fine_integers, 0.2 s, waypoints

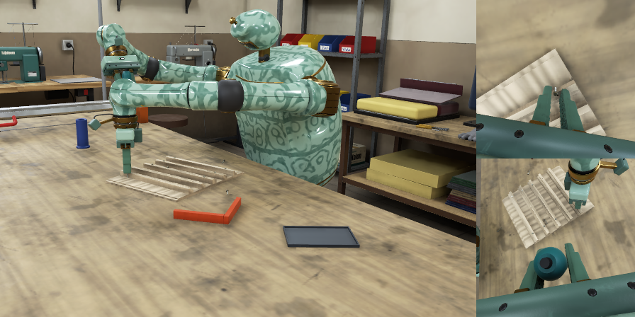R 576 -183 226, 0 60 -80, 100 -1 0, 29. L 672 8 36, 0 0 -100, -42 -91 0, 14. Base. Camera 1205 1282 439, -57 -78 -26, -81 58 2
57630,-18347,22609,-18557,-18401,-6189,2939,67232,787,3636,30656,-6781,-41,1415,0,0,0

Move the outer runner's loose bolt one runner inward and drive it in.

57593,-18349,22698,-18558,-18405,-6189,121,67281,780,3678,28408,-13366,-61,1415,1,-22,1
